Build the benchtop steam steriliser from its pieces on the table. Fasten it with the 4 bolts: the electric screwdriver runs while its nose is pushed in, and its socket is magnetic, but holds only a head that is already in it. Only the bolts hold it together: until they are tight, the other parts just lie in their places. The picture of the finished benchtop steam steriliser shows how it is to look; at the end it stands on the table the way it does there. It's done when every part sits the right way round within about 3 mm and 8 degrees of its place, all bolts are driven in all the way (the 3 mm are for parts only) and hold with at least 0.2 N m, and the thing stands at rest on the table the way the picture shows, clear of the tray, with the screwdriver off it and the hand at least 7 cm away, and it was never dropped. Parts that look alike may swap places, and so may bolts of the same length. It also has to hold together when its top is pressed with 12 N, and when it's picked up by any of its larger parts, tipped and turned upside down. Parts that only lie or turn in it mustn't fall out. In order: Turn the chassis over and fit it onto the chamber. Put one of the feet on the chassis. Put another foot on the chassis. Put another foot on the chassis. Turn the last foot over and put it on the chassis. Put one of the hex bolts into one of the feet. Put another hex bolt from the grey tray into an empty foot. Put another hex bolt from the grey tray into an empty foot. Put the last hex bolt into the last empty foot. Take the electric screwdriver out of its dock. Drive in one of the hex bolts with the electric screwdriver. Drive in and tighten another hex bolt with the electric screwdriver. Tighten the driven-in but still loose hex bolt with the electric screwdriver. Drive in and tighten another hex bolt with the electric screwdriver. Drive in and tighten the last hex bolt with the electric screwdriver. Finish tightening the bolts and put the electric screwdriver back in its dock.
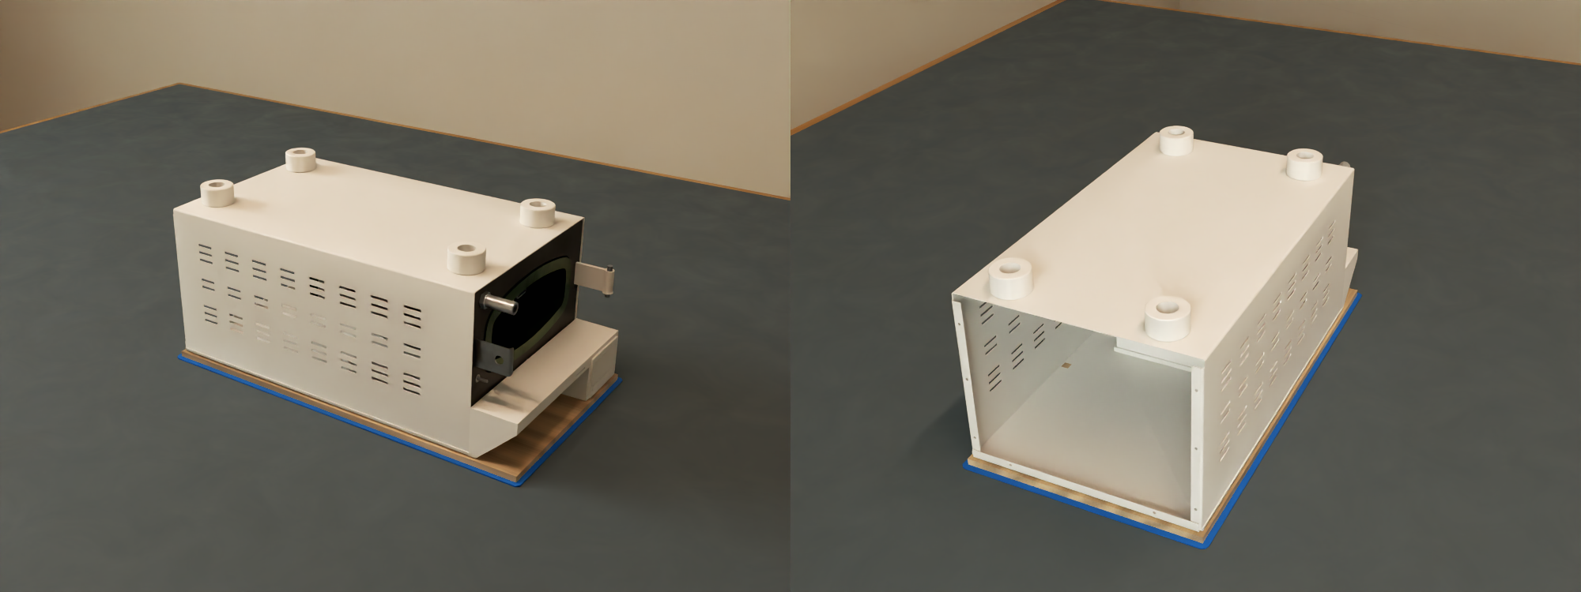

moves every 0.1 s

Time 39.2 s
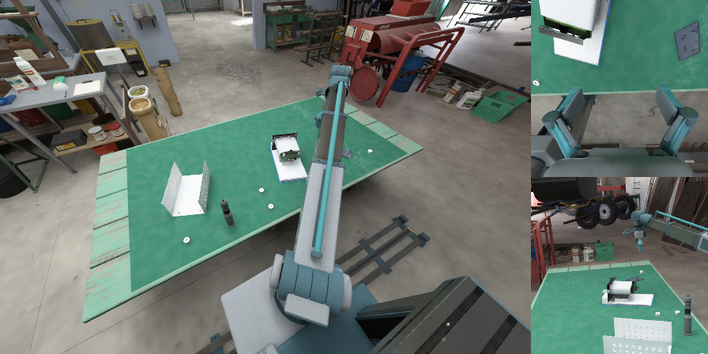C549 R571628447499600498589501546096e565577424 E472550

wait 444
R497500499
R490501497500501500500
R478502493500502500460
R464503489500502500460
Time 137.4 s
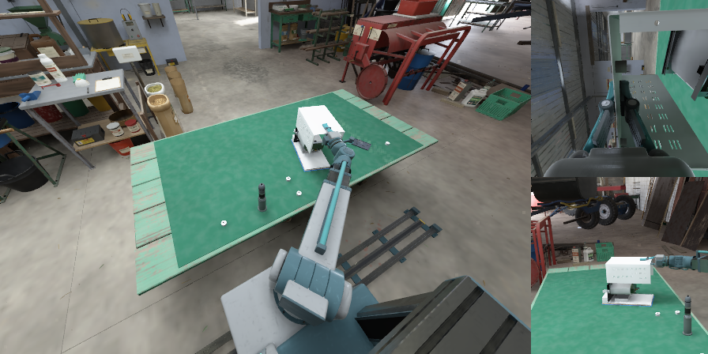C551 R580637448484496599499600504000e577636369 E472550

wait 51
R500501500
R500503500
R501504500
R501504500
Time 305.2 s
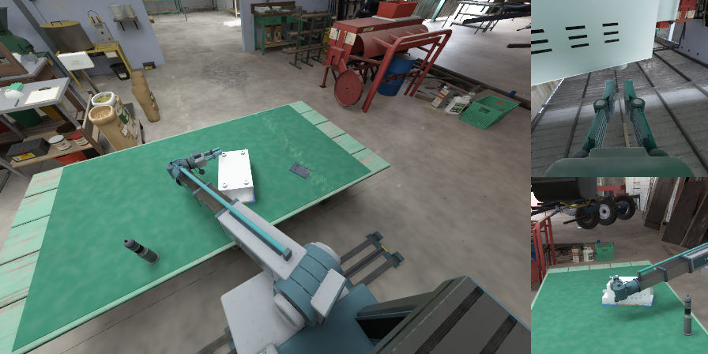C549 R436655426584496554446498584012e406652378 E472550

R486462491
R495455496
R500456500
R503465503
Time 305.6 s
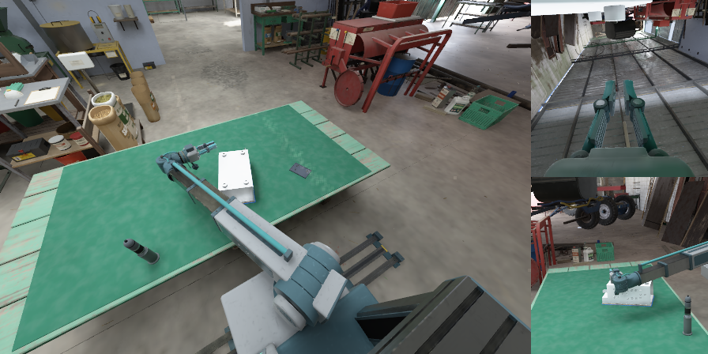C549 R433641424584497554446498584012e403639376 E472550

R504476503
R503488502
hold
hold
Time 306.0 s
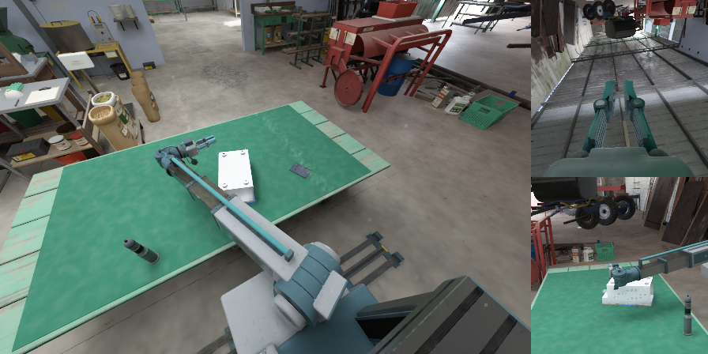C549 R434635425584497554446498584012e404634377 E472550

hold
hold
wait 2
B500495500
B500486500
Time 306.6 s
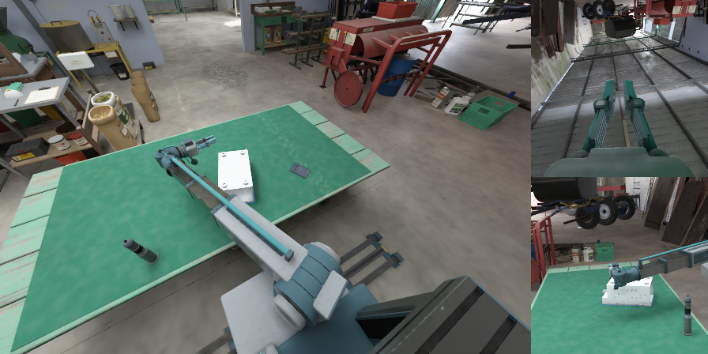C549 R435635425584496554446498584012e405634377 E472550

B500476500
B500468500
B500460500
B500453500
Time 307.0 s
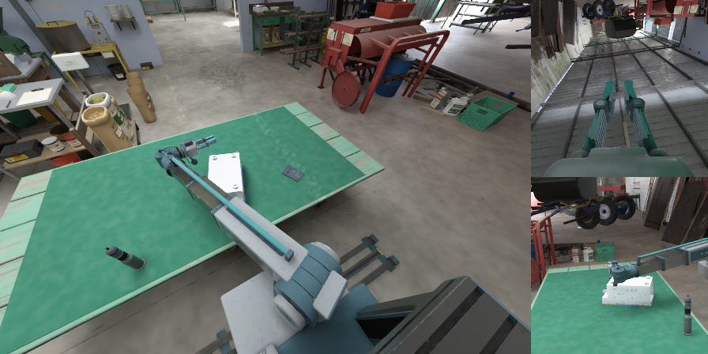C549 R436637428583496555445498583012e405636378 E472550

B500447500
B500442500
B500437500
B499433500
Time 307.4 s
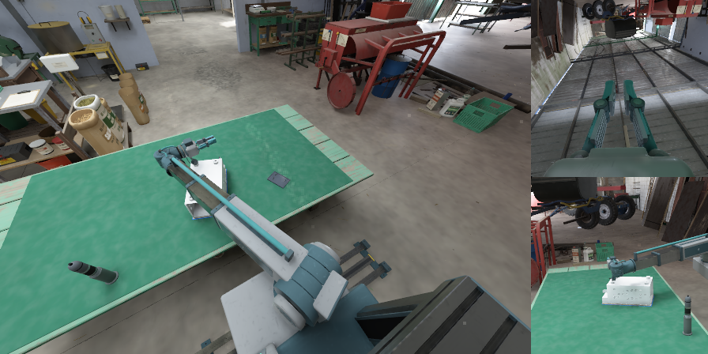C550 R440638429584496555445498584012e407637378 E472550

B499432500
B501431499
B501432499
B499433500
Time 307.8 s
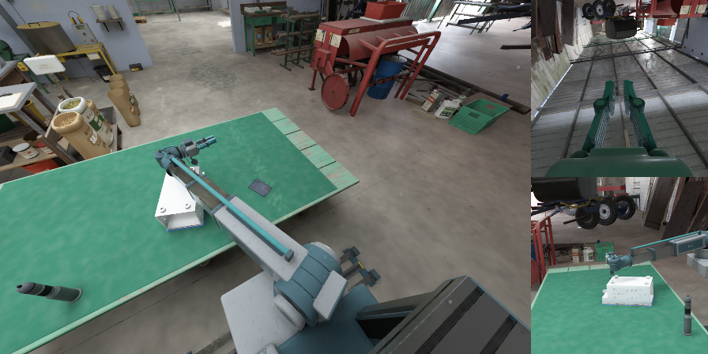C550 R438639429583496555445498583012e406637378 E472550

B499436500
B501440500
B501446500
B499452500
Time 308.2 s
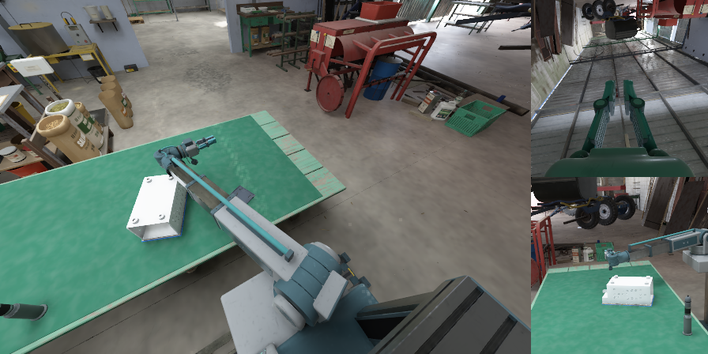C549 R439636429583496556444498583012e408635379 E472550

B499459500
B501466500
B501475500
B499484500
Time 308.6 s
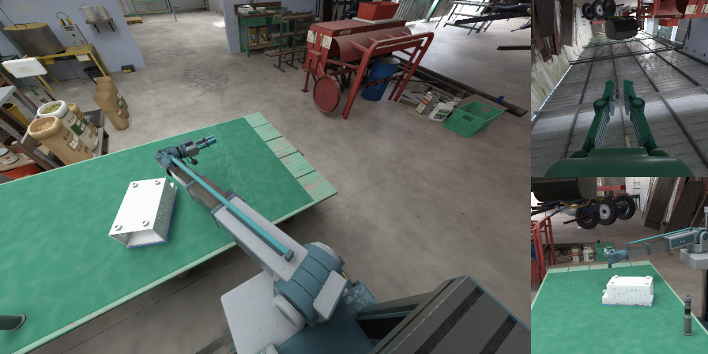C549 R431638426583496555445498583012e401637377 E472550

B499493500
hold
hold
hold
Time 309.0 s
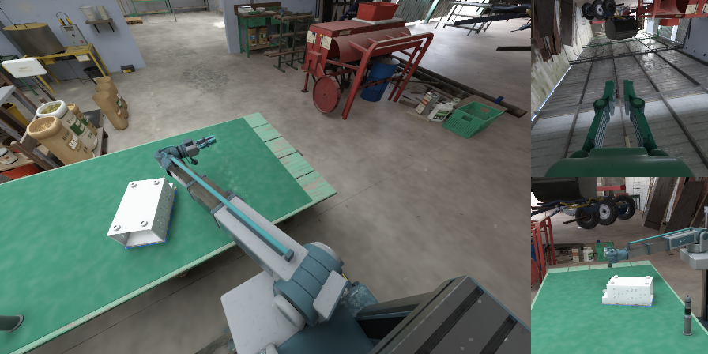C549 R434637430584496554446498584012e405636382 E472550

hold
hold
hold
hold
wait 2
